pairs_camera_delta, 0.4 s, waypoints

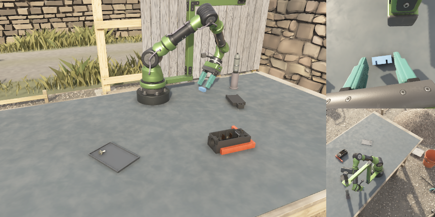R 224 -134 1348, -45 89 9, -54 -35 77, 54. Camera 493, -1 -90 -43

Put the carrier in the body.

position x=+2 y=+16 z=+10 rotation rx=+0.0 ry=+2.1 rz=+1.0
